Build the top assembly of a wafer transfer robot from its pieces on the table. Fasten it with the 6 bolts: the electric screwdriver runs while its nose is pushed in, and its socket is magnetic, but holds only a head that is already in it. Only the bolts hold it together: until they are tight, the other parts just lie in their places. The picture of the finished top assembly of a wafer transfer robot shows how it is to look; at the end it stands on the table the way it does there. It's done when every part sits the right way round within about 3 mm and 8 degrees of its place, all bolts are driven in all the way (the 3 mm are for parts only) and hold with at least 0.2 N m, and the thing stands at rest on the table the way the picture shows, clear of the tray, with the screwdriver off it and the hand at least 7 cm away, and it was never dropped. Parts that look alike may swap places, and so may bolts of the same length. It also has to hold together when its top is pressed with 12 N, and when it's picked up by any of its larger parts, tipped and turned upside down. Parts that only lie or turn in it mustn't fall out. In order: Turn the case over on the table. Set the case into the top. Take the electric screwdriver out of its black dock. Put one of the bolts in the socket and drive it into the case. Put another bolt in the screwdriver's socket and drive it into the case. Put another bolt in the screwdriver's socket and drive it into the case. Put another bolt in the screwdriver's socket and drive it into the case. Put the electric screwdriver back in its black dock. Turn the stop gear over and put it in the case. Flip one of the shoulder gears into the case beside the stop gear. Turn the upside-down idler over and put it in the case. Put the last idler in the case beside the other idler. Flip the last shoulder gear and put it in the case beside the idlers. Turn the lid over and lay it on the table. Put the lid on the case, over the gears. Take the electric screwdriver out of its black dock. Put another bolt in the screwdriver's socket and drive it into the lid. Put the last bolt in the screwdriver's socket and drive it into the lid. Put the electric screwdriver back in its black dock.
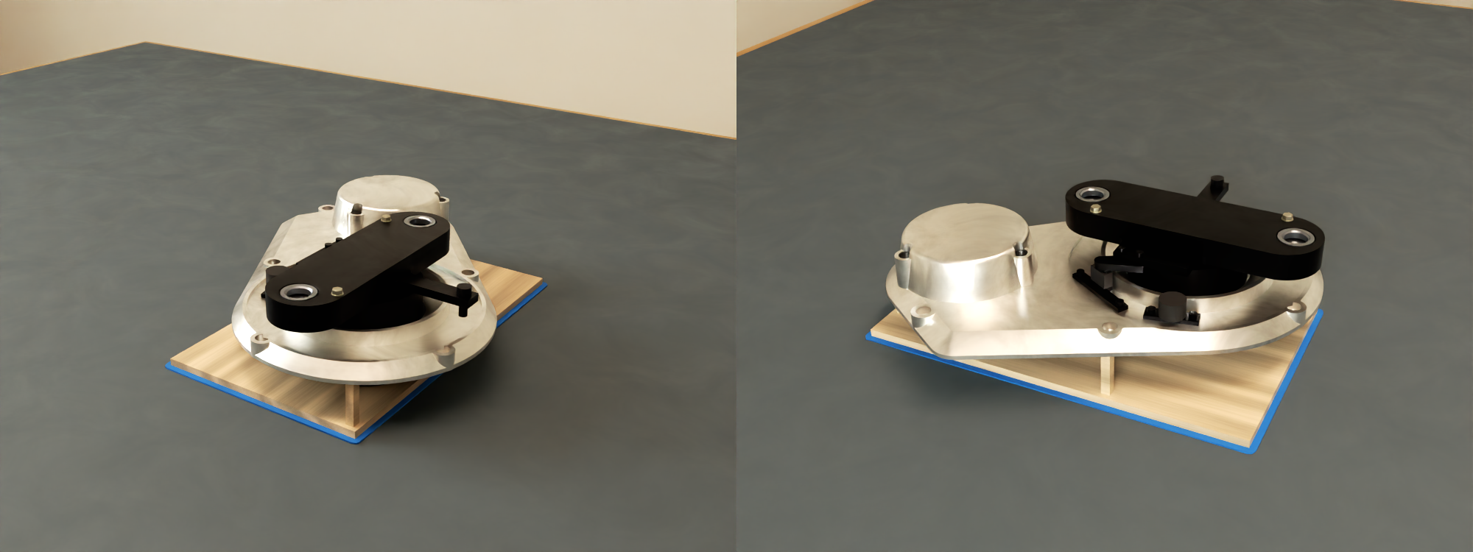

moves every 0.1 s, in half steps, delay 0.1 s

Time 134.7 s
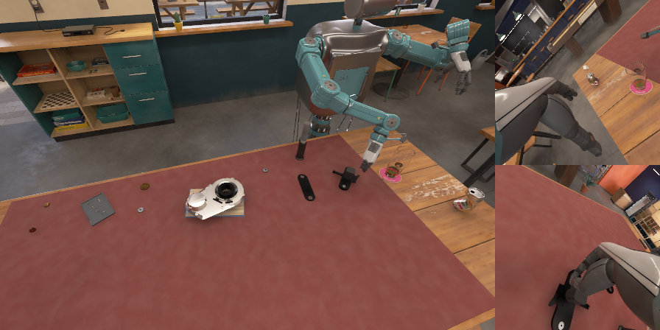C545 R634685429505600507436508424000t515543622i517552623m506545563e581616470 L727619495500600500472500596096t515512623i521394624m504394625e760616559

hold
hold
Rt503518492i502482491
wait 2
Rt503519492
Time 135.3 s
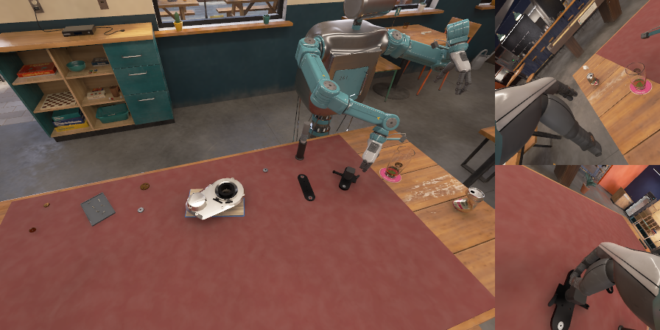C545 R633685429505600507436508424000t515543622i518552624m506545563e581616470 L726619495500600500472500596096t515512623i521394624m504394625e760616559

hold
Ri503481491
hold
hold
Rt503520491
hold
hold
Ri504480490
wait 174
R498498502i504481490
R491486507498498502500t502513495i502487494m500500502
R483478515498496502500t501500500i500500499m500499504
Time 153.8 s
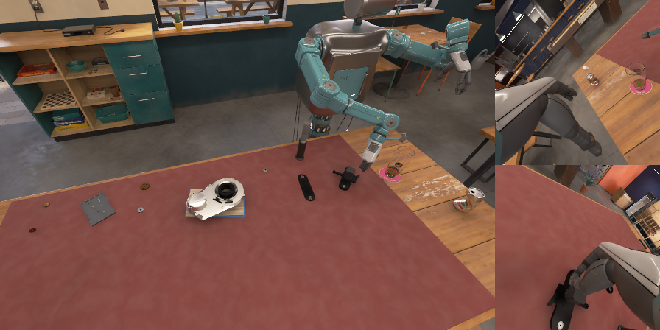C545 R633685429505600507436508424000t515543622i517552624m506545563e581616470 L726619495500600500472500596096t515512623i521394624m504394625e760616559

R467486529498492502500t501490502i499509502m500499509
R452500542496490504500t501492502i499507502m500499506e440490497
R440518549494488503500t500488501i498511501
R438532549494486503500t500495500i500503500m500500502
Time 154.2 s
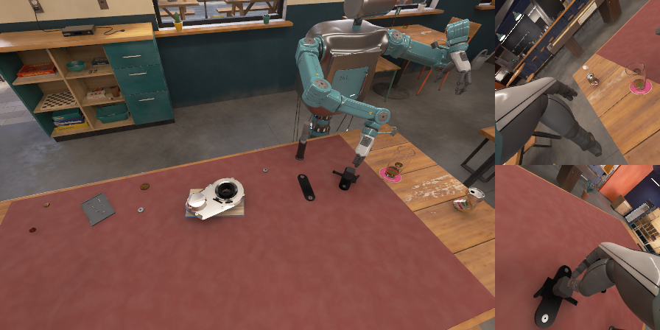C545 R625683436502600504440504420001t515535624i516559626m507543570e572614469 L726619495500600500472500596096t515512623i521394624m504394625e760616559

R446538546496486504500t500493500i500507500m500500502
R459536537498490504500t500495500i500505500m500500502
R474534524498494504500m500500502
R487528513498496502500m500500502
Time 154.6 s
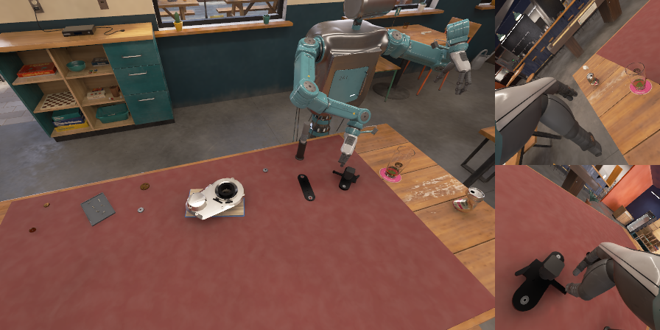C545 R614691444500600500447500415011t515528624i516566625m507543572e560617470 L726619495500600500472500596096t515512623i521394624m504394625e760616559

R494516505e500502500
R498506502
hold
hold
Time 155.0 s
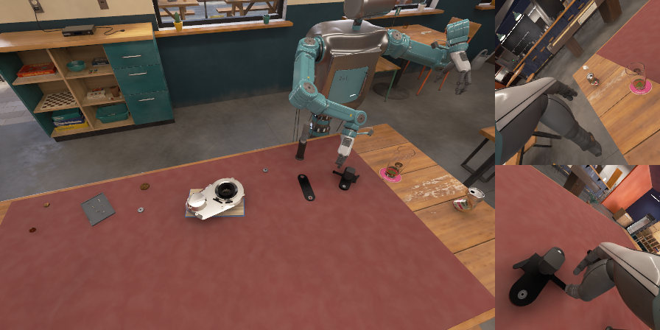C545 R613694445499600499449499414013t515527624i516567625m507543574e559618471 L726619495500600500472500596096t515512623i521394624m504394625e760616559

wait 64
R500502500
R500518498
R500538496502498500500
R501552494
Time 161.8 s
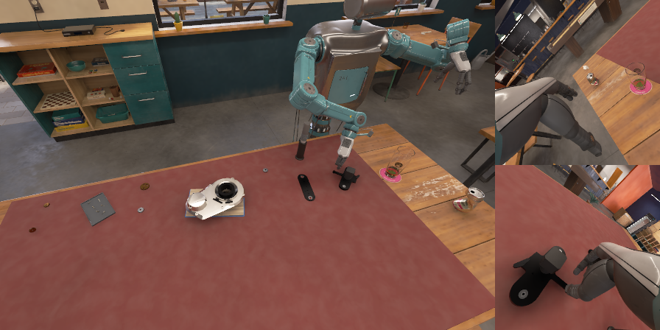C545 R613696445499600500449499414013t515527624i516567625m507543574e560619471 L726619495500600500472500596096t515512623i521394624m504394625e760616559

R501554494
R500544496
R498530498
R500516498
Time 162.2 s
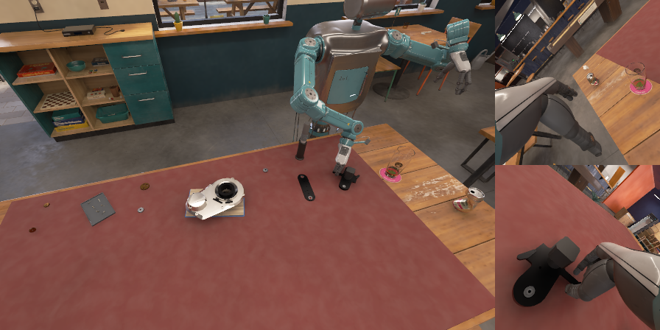C545 R613706444499600501449500414013t515527624i516567625m507543574e562624472 L726619495500600500472500596096t515512623i521394624m504394625e760616559

R500506500
hold
hold
hold
hold
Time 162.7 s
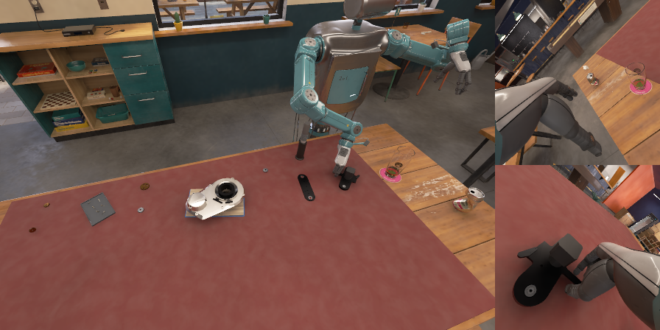C545 R613707444499600500449500414013t515527624i516567625m507543574e562626473 L726619495500600500472500596096t515512623i521394624m504394625e760616559

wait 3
Rt500503500i500497500
Rt500505499i500496499
Rt501512497i501489497m500500497
Rt501518495i502484495
Rt501514496i502487496m500500497
Rt501507498i501494498m500500497
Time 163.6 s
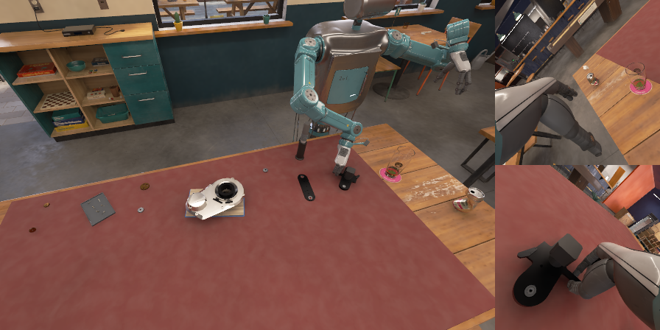C545 R613707444499600500449500414000t515536623i516558623m507543572e562626473 L726619495500600500472500596096t515512623i521394624m504394625e760616559

Rt501511497i501490497m500500497
Rt502514495i502487495m500500497
Rt502515495i503486495m500500497
Rt502516495i503485495m500500497
Rm500500497
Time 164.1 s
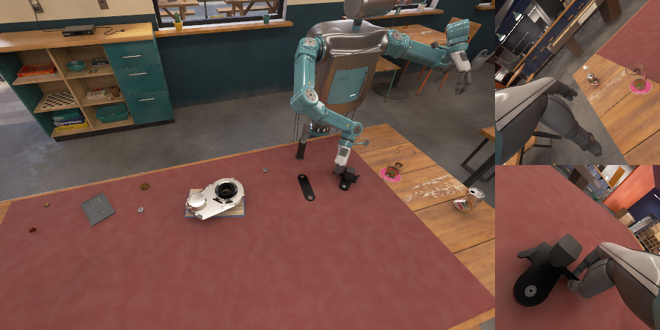C545 R613707444499600500449500414000t516536623i517558624m507544567e562626473 L726619495500600500472500596096t515512623i521394624m504394625e760616559

Rm500500497
Rt502516494i502484494
Rm500501498
hold
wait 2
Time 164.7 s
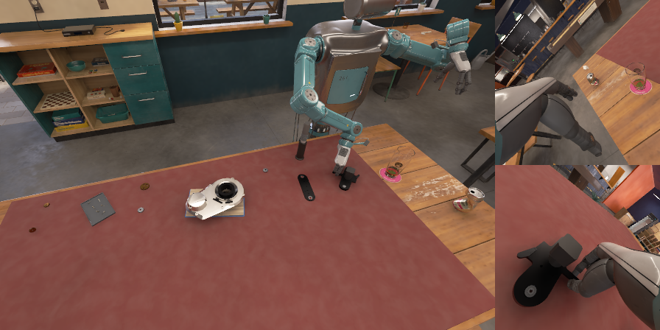C545 R613707444499600500449500414000t516537623i518558624m507545563e562626473 L726619495500600500472500596096t515512623i521394624m504394625e760616559

hold
hold
hold
Ri501483493
hold
hold
Ri503484494
hold
hold
hold
hold
hold
hold
Rt503516494
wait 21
Ri502483493
hold
hold
hold
hold
Ri503484493
hold
hold
hold
hold
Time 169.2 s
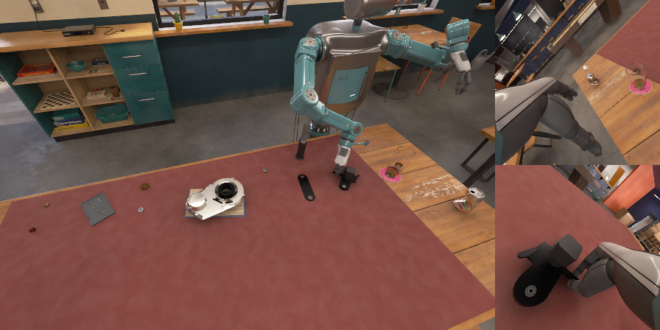C545 R613707444499600500449500414000t516537623i516558624m507545563e562626473 L726619495500600500472500596096t515512623i521394624m504394625e760616559

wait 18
Rt502517494
hold
hold
hold
Ri503484494
hold
hold
hold
hold
hold
hold
hold
hold
hold
hold
hold
hold
hold
hold
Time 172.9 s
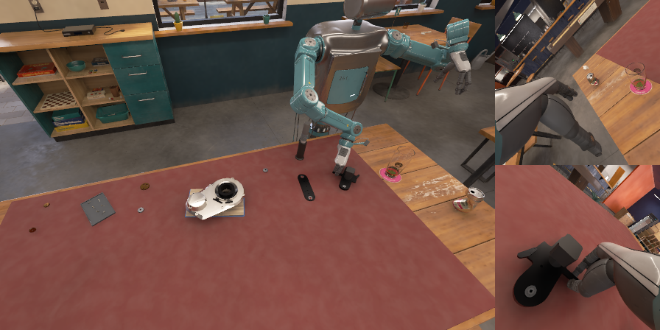C545 R613707444499600500449500414000t516537624i517558624m507545563e562626473 L726619495500600500472500596096t515512623i521394624m504394625e760616559

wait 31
Rt503516493
hold
Rt503516494
hold
hold
hold
hold
hold
hold
hold
hold
hold
hold
hold
hold
hold
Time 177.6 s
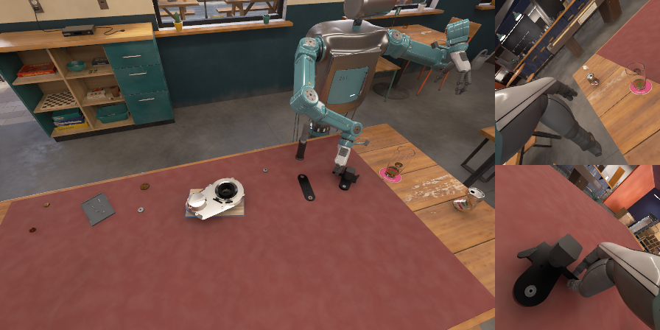C545 R613707444499600500449500414000t516537623i517558624m507545563e562626473 L726619495500600500472500596096t515512623i521394624m504394625e760616559

R502498498
R504486496502500498500e500486496
R507472493504500498500
R509462489504502498500
R513456485504502496500
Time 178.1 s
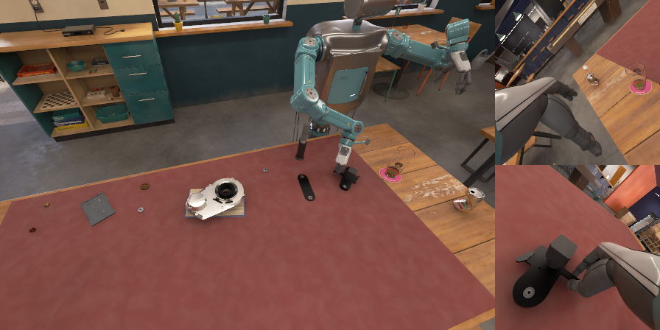C545 R614705443500600502449501414000t516536623i517558624m507545563e562623472 L726619495500600500472500596096t515512623i521394624m504394625e760616559

R519452484504502496500
R522454482504504498500
R526460480502504498500
R530464478502504498500e525480492
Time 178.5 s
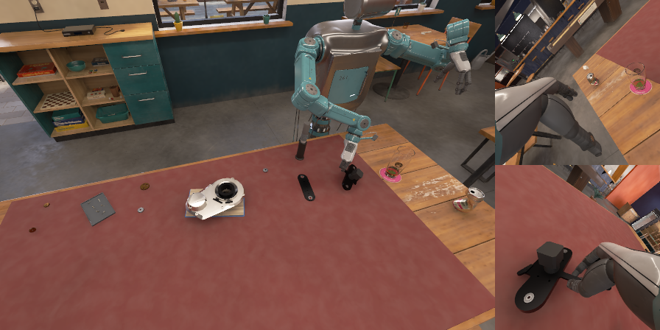C545 R617696441502600505448505415000t516536623i517558624m507545563e563619471 L726619495500600500472500596096t515512623i521394624m504394625e760616559

R532468479502504498500
R532474477502504498500
R534478475502504498500
R538482473502504500500
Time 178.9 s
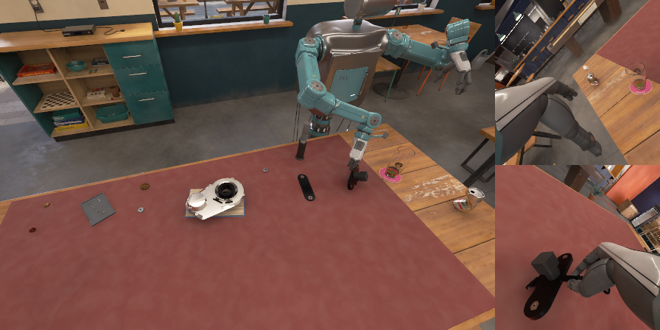C545 R624689436503600507445507417000t516537623i517558624m507545563e568616469 L726619495500600500472500596096t515512623i521394624m504394625e760616559

R538486475500504500500
R538488475500504500500i502483493
R538492475498504500500
R536494477498504500500
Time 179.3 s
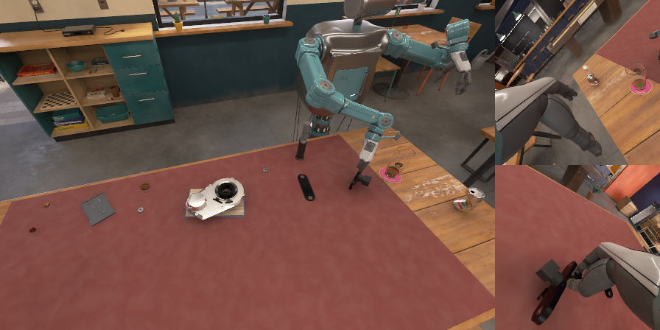C545 R632686430503600508443508419000t518537623i516558625m507545563e578616469 L726619495500600500472500596096t515512623i521394624m504394625e760616559

R527482484498500498500t500516494
R515468491498492498500e502480496
R500470496496480496500
R490484501497468494500
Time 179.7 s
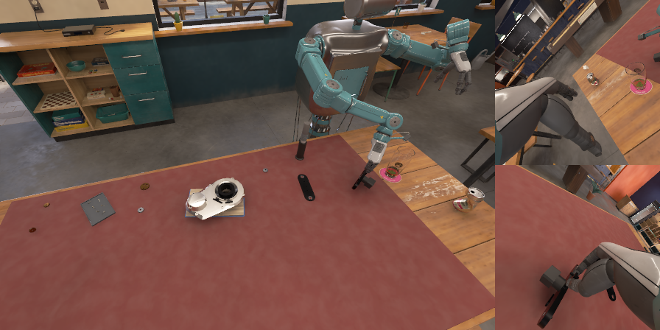C545 R638683427504600507443508418000t518537624i516558624m507545563e584614469 L727619495500600500472500596096t515512623i521394624m504394625e760616559

R486496505497462492500t499516494
R485496507497462492500e440490497
R486496505497462492500
R488496503497462492500
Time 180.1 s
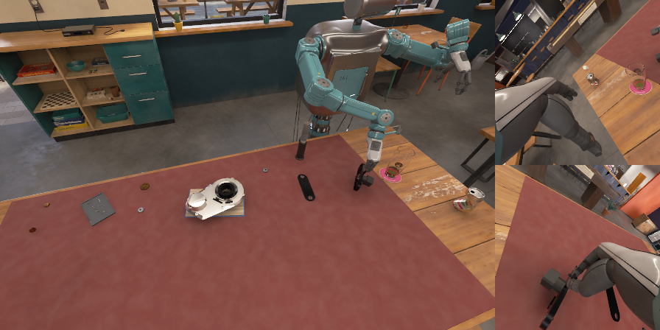C545 R635682427507600506466508406000t517537624i516558624m507545563e572612468 L726619495500600500472500596096t515512623i521394624m504394625e760616559

R486498505499462492500
R486496505501462492500e449490506
R486496505501462492500
R488494505499462492500
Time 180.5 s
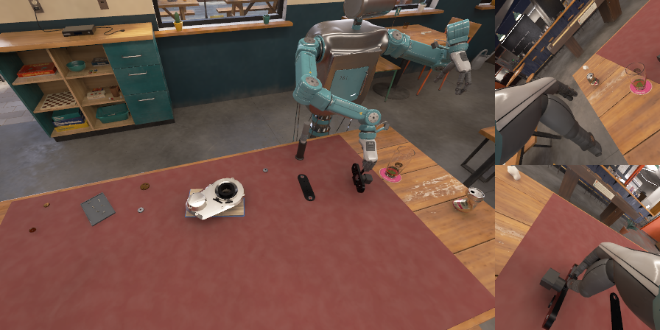C545 R632682428511599508494508401000t516537624i516558624m507545563e561611469 L726619495500600500472500596096t515512623i521394624m504394625e760616559

R486498505501462492500
R488496503503462492500
R488496503503464492500
R488496503503464492500e469488507
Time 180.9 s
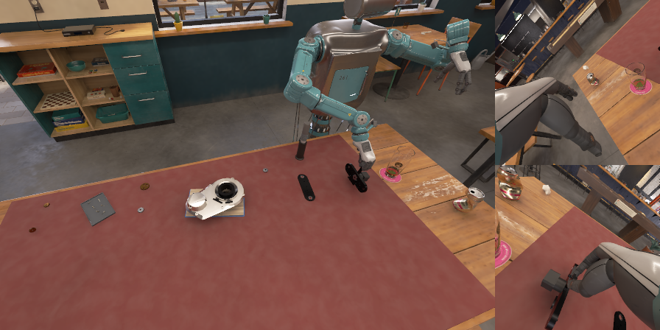C545 R630682429513598512523508403000t515537623i516558624m507545563e552610471 L726619495500600500472500596096t515512623i521394624m504394625e760616559

R486496503503462492500
R486494503505462492500
R488494503505462492500
R488496503505462492500
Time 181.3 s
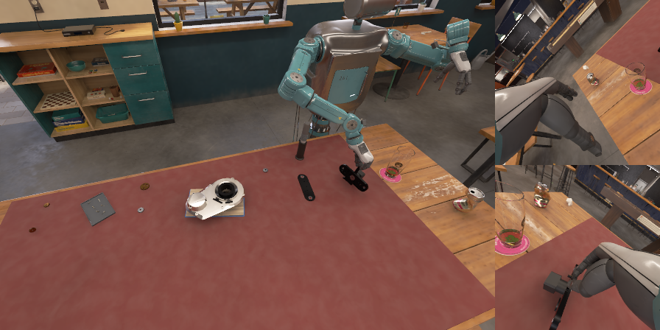C545 R627682430515597518549509413000t515537623i516558624m507545563e546609473 L726619495500600500472500596096t515512623i521394624m504394625e760616559

R488496503504462494500
R490496503504462494500
R490496505504462494500
R490498505506460495500
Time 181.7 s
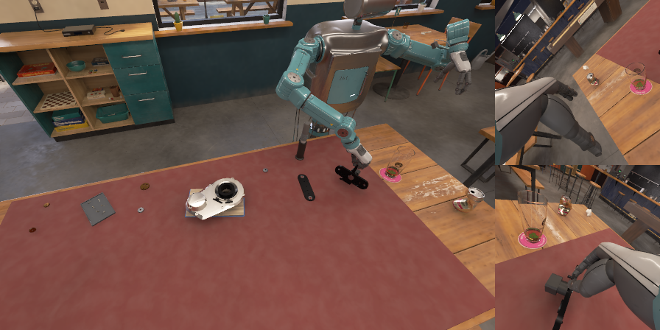C545 R625682431513596525571509430000t515537623i516558624m507545563e544610474 L726619495500600500472500596096t515512623i521394624m504394625e760616559

R490496505506460495500t503516494
R490496505506460497500
R490498503506462497500
R494502503508464497500t503517494i503481493
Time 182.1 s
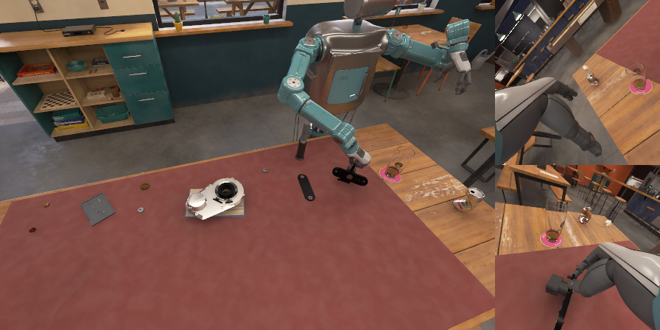C545 R622682432508594533588508453000t515537623i516558624m507545563e547615474 L726619495500600500472500596096t515512623i521394624m504394625e760616559

R499514508510476499500
R505526512512488503500
R509532517503496512500e521502494
R508532521492500517500i504481492
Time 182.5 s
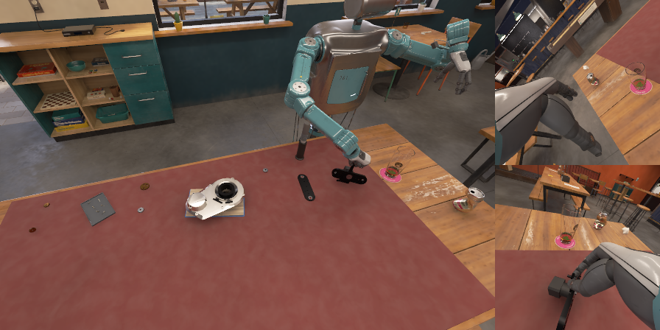C545 R623684434504591540595509471000t516538623i516559625m507544563e554619472 L727619495500600500472500596096t515512623i521394624m504394625e760616559

R503522514t500515494i504480491
R498514504497502506500t499516494i504480491
R494510499t498516494
hold
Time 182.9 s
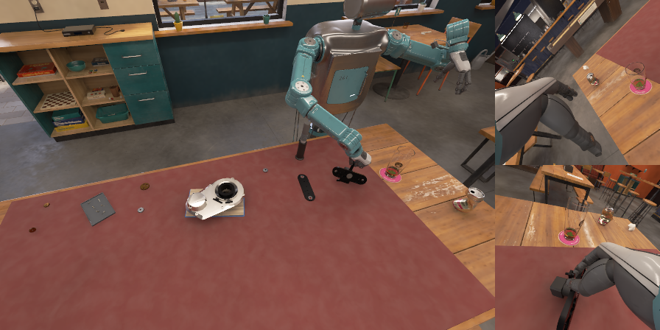C545 R624687437497593538594515470000t518537624i518558625m507545563e555618472 L726619495500600500472500596096t515512623i521394624m504394625e760616559

Rt498517493
hold
hold
hold
Rt502514494i500487494
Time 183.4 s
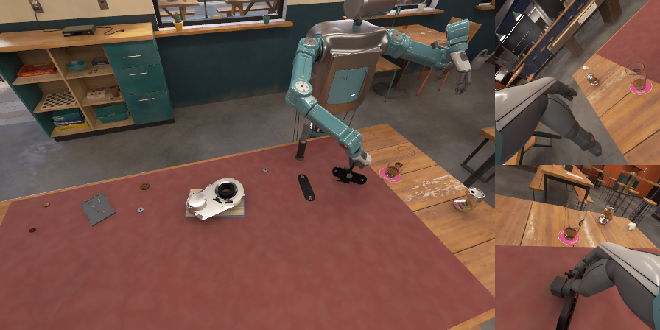C545 R624687437497593537594515470000t515541622i519554623m507545563e555618472 L726619495500600500472500596096t515512623i521394624m504394625e760616559

R498506502t503512495i500490496m500501500
hold
Rt503513495
Ri501489495
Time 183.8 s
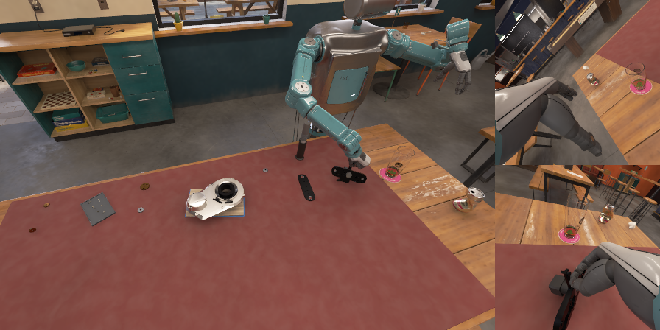C545 R624688437496593538594516470000t514543621i518551623m507545563e555618472 L726619495500600500472500596096t515512623i521394624m504394625e760616559

hold
Rt503513495i501488495
hold
R500498500
R500502500t504514495
hold
Ri503487494
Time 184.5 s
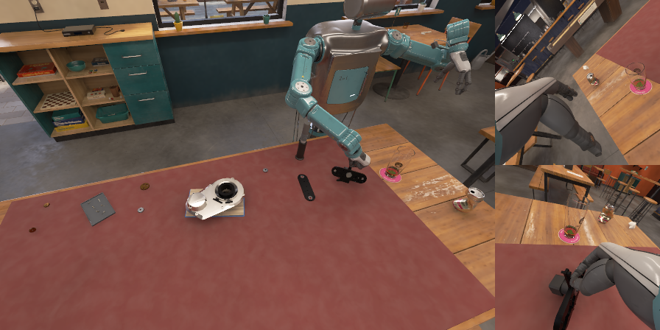C545 R624688437496593538594516470000t513543622i517552623m507545563e555618472 L726619495500600500472500596096t515512623i521394624m504394625e760616559

R500496500t504515494
hold
R500502500
Ri498487494
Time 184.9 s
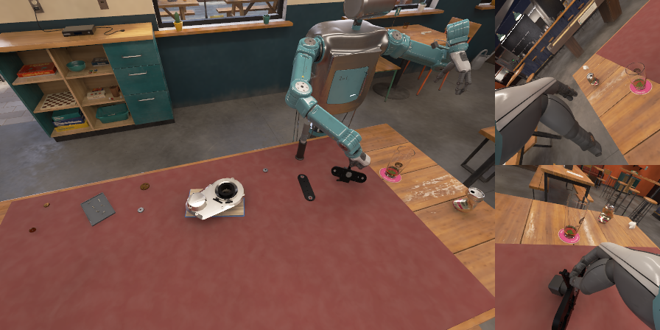C545 R624688437496593538594516470000t514544622i521551623m507545563e555618472 L726619495500600500472500596096t515512623i521394624m504394625e760616559

Rt503512495i498488495
Rt502507498i497493497m500499500
Rt502502500i499497499m500499502
Rt502501500i499499499m500499503
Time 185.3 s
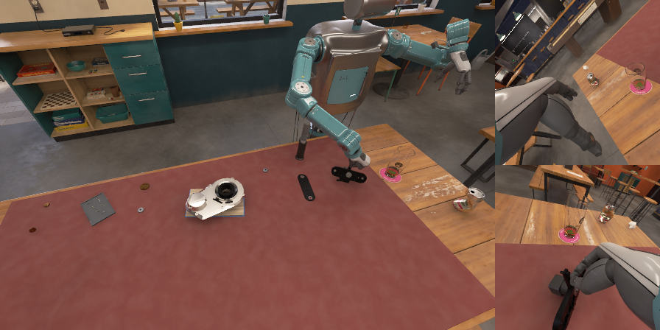C545 R624688437496593538594516470000t513544622i518552624m507545563e555618472 L726619495500600500472500596096t515512623i521394624m504394625e760616559

R500496500t502503499i500497499m500499504
Rt503505499i501496499
Rt503505498i501494498
Rt503506498i501493498
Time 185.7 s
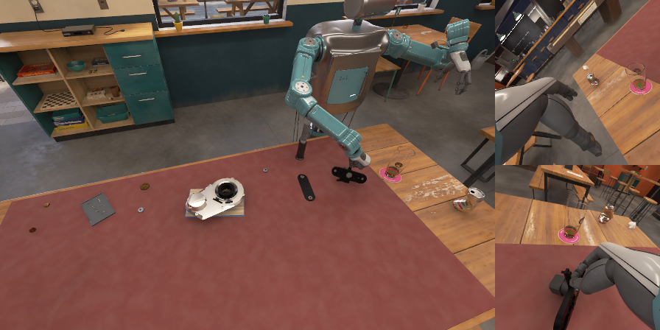C545 R624688437496593537594516470000t513542623i517553624m507544567e555618472 L726619495500600500472500596096t515512623i521394624m504394625e760616559

Rt503508497i501492497
R500504502t503509497i501491497m500500499
R500500500i502490496
R500500500t503511496i502490496
Rt503512495i502489495m500501499
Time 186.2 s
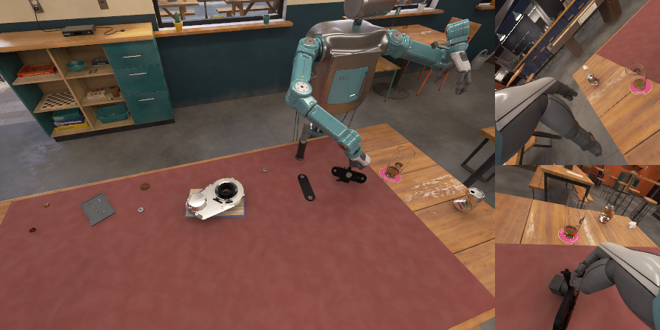C545 R624688437496593538594516470000t513543623i517552624m507544567e555618472 L726619495500600500472500596096t515512623i521394624m504394625e760616559

R500504502t503513495i502488495m500501499
Rt504514494i502487494m500501498
Rt504515494i502486494
Ri502485493
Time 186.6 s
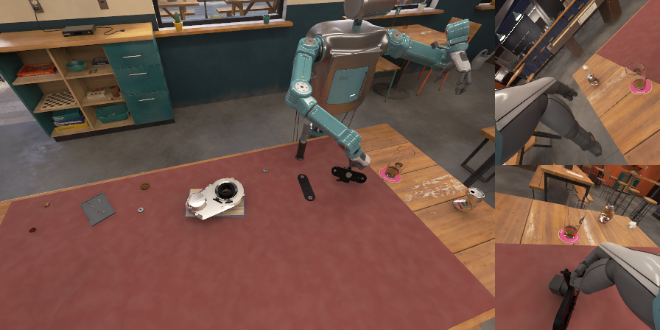C545 R624688437496593538594516470000t513543623i517552624m507545565e555618472 L726619495500600500472500596096t515512623i521394624m504394625e760616559

Rt504516493m500500499
Rm500500499
Ri503485493
Rm500500499
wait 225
